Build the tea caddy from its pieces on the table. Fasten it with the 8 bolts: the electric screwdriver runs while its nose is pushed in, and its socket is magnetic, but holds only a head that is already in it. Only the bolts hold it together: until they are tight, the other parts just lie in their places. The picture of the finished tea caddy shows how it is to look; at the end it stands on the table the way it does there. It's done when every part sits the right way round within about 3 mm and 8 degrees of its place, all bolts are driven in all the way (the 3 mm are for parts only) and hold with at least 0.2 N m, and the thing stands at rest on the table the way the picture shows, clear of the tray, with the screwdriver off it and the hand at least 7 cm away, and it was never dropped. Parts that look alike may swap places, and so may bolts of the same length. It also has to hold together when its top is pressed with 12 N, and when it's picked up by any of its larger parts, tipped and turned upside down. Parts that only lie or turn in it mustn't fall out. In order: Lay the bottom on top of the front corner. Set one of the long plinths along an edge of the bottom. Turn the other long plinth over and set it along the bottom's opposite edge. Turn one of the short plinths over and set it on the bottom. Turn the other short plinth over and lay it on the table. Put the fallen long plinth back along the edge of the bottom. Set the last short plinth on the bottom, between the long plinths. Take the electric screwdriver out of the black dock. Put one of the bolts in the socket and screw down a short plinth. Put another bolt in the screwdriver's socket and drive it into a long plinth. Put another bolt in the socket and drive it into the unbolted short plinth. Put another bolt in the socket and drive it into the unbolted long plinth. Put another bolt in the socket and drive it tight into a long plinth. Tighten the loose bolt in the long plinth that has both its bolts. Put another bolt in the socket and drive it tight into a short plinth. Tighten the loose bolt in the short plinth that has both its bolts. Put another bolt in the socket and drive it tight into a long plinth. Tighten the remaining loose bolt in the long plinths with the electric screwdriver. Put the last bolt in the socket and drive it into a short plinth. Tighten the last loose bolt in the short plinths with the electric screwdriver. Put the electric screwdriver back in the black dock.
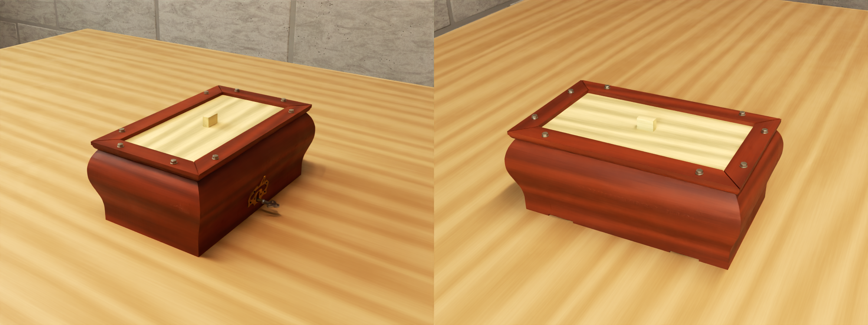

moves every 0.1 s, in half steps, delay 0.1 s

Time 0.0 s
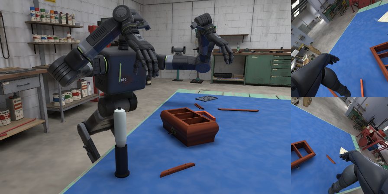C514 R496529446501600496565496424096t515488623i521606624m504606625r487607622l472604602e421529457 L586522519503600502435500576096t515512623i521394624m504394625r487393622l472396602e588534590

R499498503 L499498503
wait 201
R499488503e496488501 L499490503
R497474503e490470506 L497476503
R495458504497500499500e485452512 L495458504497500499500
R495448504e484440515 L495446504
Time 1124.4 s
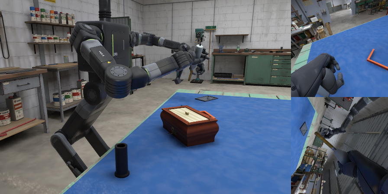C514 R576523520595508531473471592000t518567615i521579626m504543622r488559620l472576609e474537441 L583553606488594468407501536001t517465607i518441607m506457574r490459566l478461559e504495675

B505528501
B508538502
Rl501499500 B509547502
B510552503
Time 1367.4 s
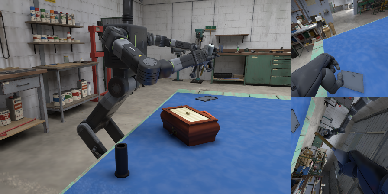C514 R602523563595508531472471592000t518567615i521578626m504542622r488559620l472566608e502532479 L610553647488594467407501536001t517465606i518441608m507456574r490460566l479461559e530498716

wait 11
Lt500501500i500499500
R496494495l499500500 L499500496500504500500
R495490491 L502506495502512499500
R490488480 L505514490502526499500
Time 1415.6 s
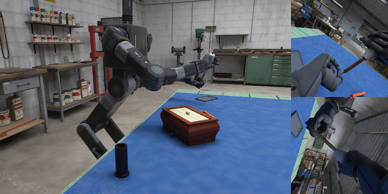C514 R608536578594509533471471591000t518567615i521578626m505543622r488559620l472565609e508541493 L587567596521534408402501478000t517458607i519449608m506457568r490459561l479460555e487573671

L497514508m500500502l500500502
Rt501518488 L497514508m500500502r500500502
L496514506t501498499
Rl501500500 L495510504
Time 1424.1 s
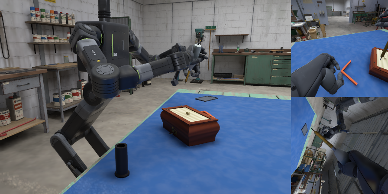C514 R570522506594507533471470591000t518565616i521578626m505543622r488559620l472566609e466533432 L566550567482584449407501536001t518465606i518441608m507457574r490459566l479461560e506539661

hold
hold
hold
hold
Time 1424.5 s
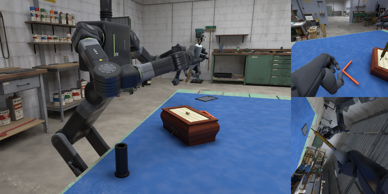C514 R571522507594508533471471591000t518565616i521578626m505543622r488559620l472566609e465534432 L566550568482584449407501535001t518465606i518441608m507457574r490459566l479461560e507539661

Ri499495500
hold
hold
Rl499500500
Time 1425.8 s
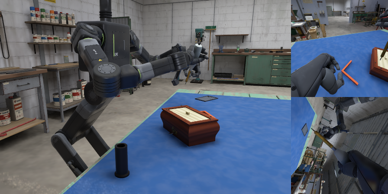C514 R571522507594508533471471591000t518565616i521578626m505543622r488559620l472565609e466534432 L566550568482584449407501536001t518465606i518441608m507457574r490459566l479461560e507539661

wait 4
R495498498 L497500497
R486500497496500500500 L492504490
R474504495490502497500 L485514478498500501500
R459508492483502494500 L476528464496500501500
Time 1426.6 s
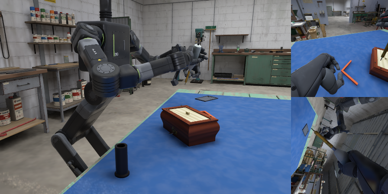C514 R569523507594508532471474592000t518565616i521578626m505543622r488559620l472565609e464533431 L565551566482584449407501536001t518465606i518441608m507457574r490459566l479461560e506540660

R443516490476502492500 L464540452496500501500
R425520484469504491500 L455550438494500502500
R416524481464504490500 L449556429493500503500
R413526480464504490500 L448560426493500503500
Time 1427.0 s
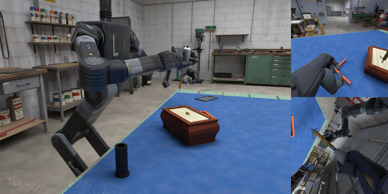C514 R555527504596507528472496596000t518565616i521578626m505543622r488559620l472565609e453524422 L557562554480581445407501536001t518465606i518441608m507457574r490459566l479461560e503550653

R423530483467504491500 L451560427494500502500
R437532488474504493500 L451562427494500502500
R456534491481502495500 L452558431494500500500
R474532495489500498500 L455552438494498502500
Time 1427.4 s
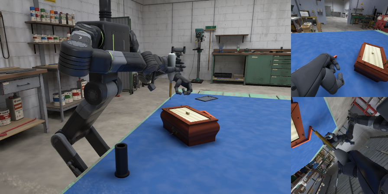C514 R542533502597505524476516596000t518565616i521578626m505543622r488559620l472565609e443513417 L547574539479579442407501536001t518465606i518441608m507457574r490459566l479461560e497562643

R488526496494500500500 L461542449494498502500
R495518498 L474530465496500501500
R499510498t501520486 L484518480
L495506493
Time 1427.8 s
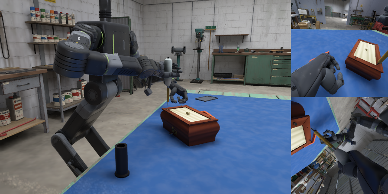C514 R540537501597505524476518595000t518566616i521578626m505543622r488559620l472565609e441516417 L541581531478577440406501535001t518465606i518441608m507457574r490459566l479461560e491568636

hold
Rt501518488
hold
hold
hold
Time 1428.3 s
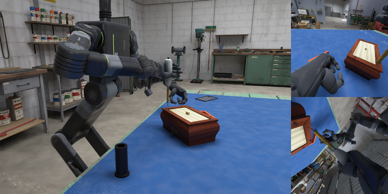C514 R540537501597506524476518595000t518566615i521578626m505543622r488559620l472565609e442516417 L541581531478577440406501535001t518465606i518441608m507457574r490459566l479461560e491568636

hold
hold
hold
hold
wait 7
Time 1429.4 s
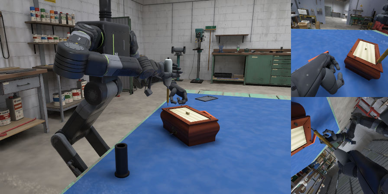C514 R540537501597506524476518595000t518566615i521578626m505543622r488559620l472565609e442516417 L541581531478577440406501535001t518465606i518441608m507457574r490459566l479461560e491568636

hold
hold
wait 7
Rl501500500
hold
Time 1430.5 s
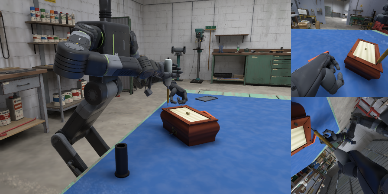C514 R540537501597506524476518595000t518566615i521578626m505543622r488559620l473566609e442516417 L541581531478577440406501535001t518465606i518441608m507457574r490459566l479461560e491568636

hold
hold
hold
hold
hold
Rl499500500
hold
hold
hold
hold
Rl501500500
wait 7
R501500502
R503502501
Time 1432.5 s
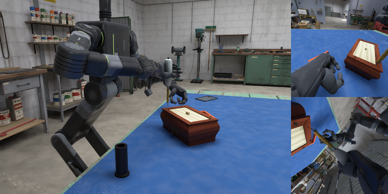C514 R540537501597506524476518595000t518566615i521578626m505543622r488559620l472566609e442516417 L541581531478577440406501535001t518465606i518441608m507457574r490459566l479461560e491568636

R504504500
R504504500
R503504501
R503504501
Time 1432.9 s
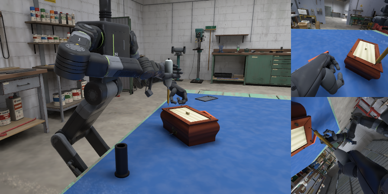C514 R541539501597506524476518595000t518566615i521578626m505543622r488559620l472566609e442517418 L541581531478577440406501535001t518465606i518441608m507457574r490459566l479461560e491568636

R504504500l499500500
R505504502
R503502501
R500502500
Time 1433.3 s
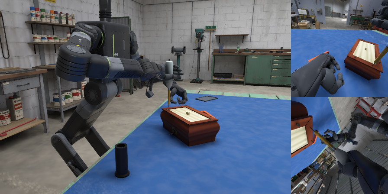C514 R541540502597506524476518595000t518566615i521578626m505543622r488559620l471566609e443518418 L541581531478577440406501535001t518465606i518441608m507457574r490459566l479461560e491568636

R500502500l501499500
hold
R500500500
hold
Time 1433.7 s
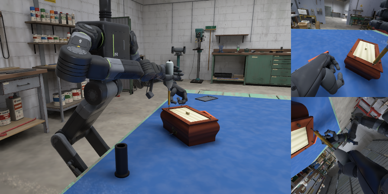C514 R541540502597505524476518595000t518566615i521578626m505543622r488559620l472566609e443519418 L541581531478577440406501535001t518465606i518441608m507457574r490459566l479461560e491568636

hold
hold
R500500500
hold
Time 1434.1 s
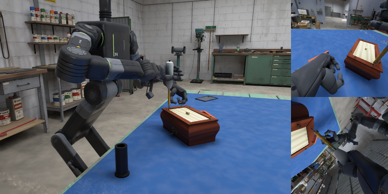C514 R541541502597506524476518595000t518566615i521578626m505543622r488559620l472565609e443519419 L541581531478577440406501535001t518465606i518441608m507457574r490459566l479461560e491568636

hold
R501498502
R499500503
hold
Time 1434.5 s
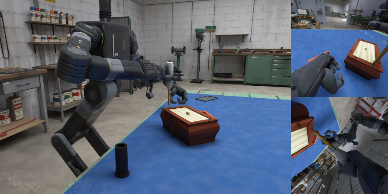C514 R541541502597506524476518595000t518566615i521578626m505543622r488559620l472565609e443519419 L541581531478577440406501535001t518465606i518441608m507457574r490459566l479461560e491568636

R499500498
Rm501492496
hold
hold
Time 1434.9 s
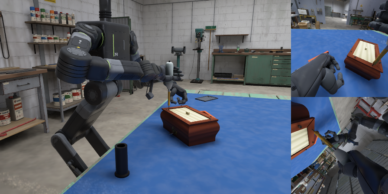C514 R541541502597506524476518595000t518566615i521578626m504542622r488559620l472565609e443519419 L541581531478577440406501535001t518465606i518441608m507457574r490459566l479461560e491568636

R500500500
hold
hold
hold
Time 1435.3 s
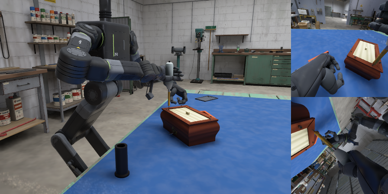C514 R541541502597506524476518595000t518566615i521578626m504542622r488559620l472565609e442520419 L541581531478577440406501535001t518465606i518441608m507457574r490459566l479461560e491568636

Re503488497
hold
Rm501492495
hold
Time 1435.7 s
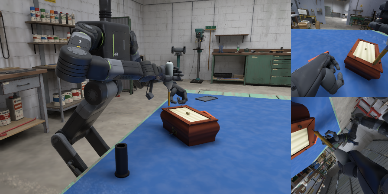C514 R541541502597505524476518595000t518566615i521578626m504542622r488559620l472565609e443519419 L541581531478577440406501535001t518465606i518441608m507457574r490459566l479461560e491568636

R500498500t502519488
Rm501493497
Rt502519487
Rt502521486
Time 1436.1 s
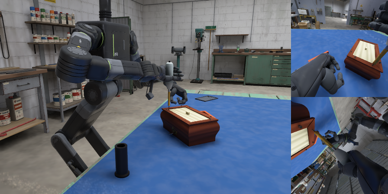C514 R541541502597506524476518595000t518565617i521578626m504542622r488559620l472565609e443519419 L541581531478577440406501535001t518465606i518441608m507457574r490459566l479461560e491568636

Rm501492496
hold
Rm501492495l499500500
hold
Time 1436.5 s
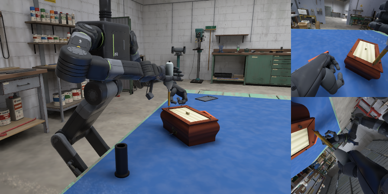C514 R541541502597506524476518595000t518566616i521578626m505543622r488559620l472565609e443519419 L541581531478577440406501535001t518465606i518441608m507457574r490459566l479461560e491568636

Ri499495500m501492496
Rl501499500
hold
hold
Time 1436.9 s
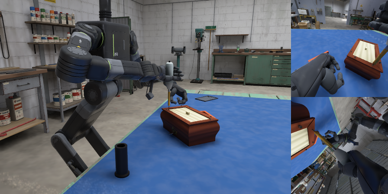C514 R541541502597506524476518595000t518566616i520578626m504543622r488559620l472565609e443519419 L541581531478577440406501535001t518465606i518441608m507457574r490459566l479461560e491568636

Rm501492495
hold
Ri501495500
hold
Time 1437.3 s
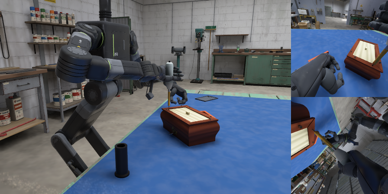C514 R541541502597506524476518595000t518565616i520578626m505542621r488559620l472565609e443519419 L541581531478577440406501535001t518465606i518441608m507457574r490459566l479461560e491568636

Rm501493497
hold
hold
hold
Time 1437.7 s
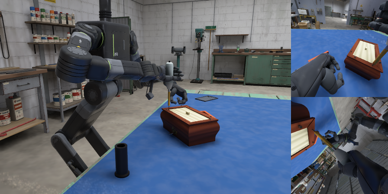C514 R541541502597506524476518595000t518566616i521578626m504543622r488559620l472565609e443519419 L541581531478577440406501535001t518465606i518441608m507457574r490459566l479461560e491568636

hold
Rm502492495l499500500
hold
hold
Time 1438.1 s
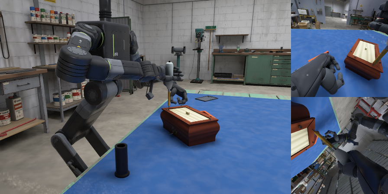C514 R541541502597506524476518595000t518566616i521578626m504542621r488559620l471565609e443519418 L541581531478577440406501535001t518465606i518441608m507457574r490459566l479461560e491568636

hold
Rt501520486m501493497l501499500
hold
hold
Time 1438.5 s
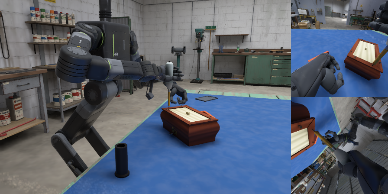C514 R541541502597506524476518595000t518567615i521578626m505543622r488559620l472565609e443519418 L541581531478577440406501535001t518465606i518441608m507457574r490459566l479461560e491568636

Rt501518488i500494500
hold
hold
Ri500495500
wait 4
R500500500
R499502498
R499504498
